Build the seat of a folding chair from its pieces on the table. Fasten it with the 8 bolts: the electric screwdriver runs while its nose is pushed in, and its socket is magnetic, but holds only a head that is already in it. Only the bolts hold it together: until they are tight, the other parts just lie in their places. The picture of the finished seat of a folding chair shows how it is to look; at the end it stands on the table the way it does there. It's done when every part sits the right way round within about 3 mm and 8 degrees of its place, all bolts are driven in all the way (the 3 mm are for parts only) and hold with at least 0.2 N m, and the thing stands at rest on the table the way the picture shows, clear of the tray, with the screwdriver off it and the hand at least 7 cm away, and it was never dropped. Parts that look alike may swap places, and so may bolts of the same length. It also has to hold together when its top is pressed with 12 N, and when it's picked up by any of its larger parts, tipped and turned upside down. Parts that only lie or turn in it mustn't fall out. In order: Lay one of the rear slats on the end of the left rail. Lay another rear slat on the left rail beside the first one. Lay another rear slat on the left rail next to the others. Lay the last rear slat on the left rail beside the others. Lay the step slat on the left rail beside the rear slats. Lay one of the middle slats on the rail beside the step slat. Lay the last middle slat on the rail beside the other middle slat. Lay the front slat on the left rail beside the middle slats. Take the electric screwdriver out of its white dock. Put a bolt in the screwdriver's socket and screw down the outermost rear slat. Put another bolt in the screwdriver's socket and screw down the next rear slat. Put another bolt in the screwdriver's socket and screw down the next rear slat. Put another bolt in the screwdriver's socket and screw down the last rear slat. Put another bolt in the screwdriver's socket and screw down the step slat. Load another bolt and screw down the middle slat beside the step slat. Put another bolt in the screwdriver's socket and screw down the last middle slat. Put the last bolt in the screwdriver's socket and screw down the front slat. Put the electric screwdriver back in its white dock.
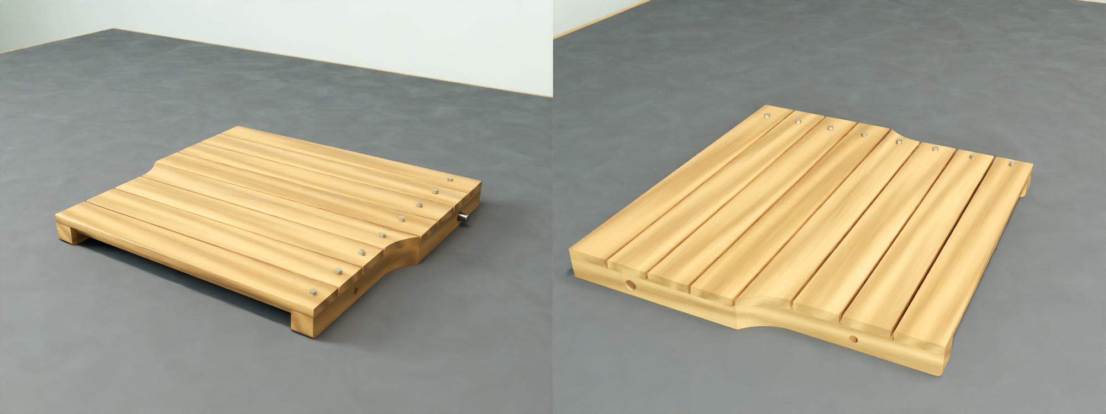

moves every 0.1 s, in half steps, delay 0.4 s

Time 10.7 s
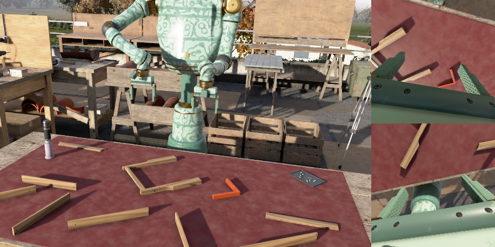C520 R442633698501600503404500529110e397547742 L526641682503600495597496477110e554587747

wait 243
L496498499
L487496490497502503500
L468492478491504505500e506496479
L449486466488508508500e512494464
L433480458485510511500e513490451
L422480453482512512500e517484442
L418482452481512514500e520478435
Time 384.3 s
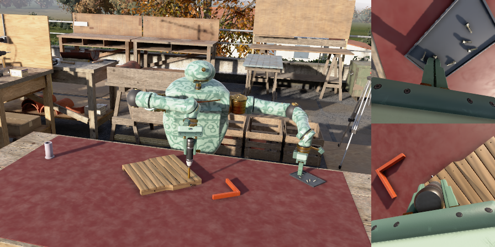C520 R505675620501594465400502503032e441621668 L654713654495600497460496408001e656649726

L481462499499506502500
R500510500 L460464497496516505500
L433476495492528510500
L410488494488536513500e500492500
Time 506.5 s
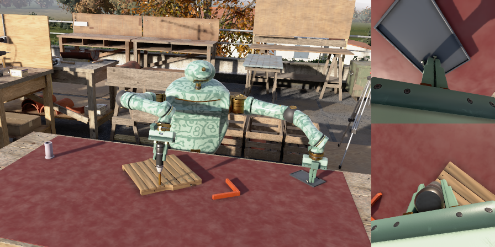C520 R471674603492594467404502529032e427624673 L660713637503600496596496471001e648648706

L429476499504478510500
L408488497505474515500
R500508500 L398496497508470518500
L393500498510468517500e492490484
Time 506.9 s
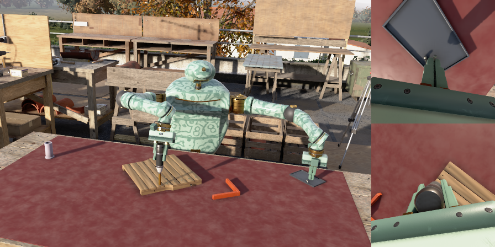C520 R471675603492594467404502529032e427624673 L657706637501600496596497473001e649645706

L391498497510468517500
L390496494510468517500
L392494495510468517500
L393496498512470518500
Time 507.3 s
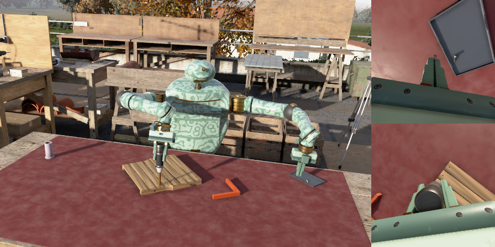C520 R472675603492594467404502529032e427625672 L636704636491600500599509494001e647644704

R500510500 L394498496513470516500
L392498495514470514500
R498508499 L389496496515468517500
L391494497515470517500e472494469
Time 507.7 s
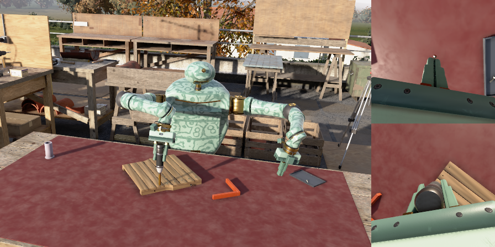C520 R472675603492594467404502528032e426625672 L609703635478597505595521522001e644643699

L393494498517470516500
R499508502 L395494498518470514500
L393500498518472514500
L391498497518472514500
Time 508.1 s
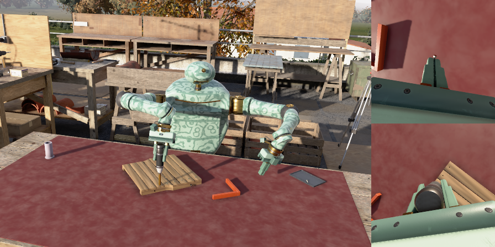C520 R471675603492594467404502529032e427625672 L585702634466593509585527546001e639642692

L391496497520472515500
L392496495522472515500
L393496493522474515500e453522466
L393494493523474513500e453534468
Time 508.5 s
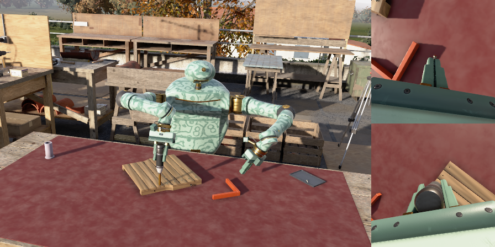C520 R472675603492594467404502529032e427624673 L565701633456589513572527564001e631642685

L395494494523474513500e451542472
L395496494523476513500e448542473
L391494497525476512500e441542474
L396496497525476512500
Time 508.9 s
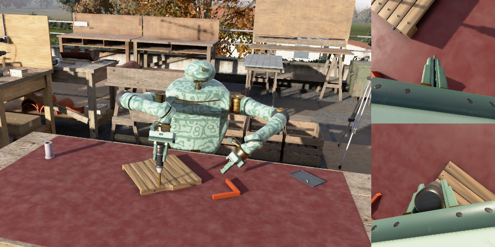C520 R471675603492594467404502529032e427625673 L541699631444581517555521581001e621647677

L401498494523478512500e438538483
L415504496520482510500
L441514498514486508500
L466518499507492505500
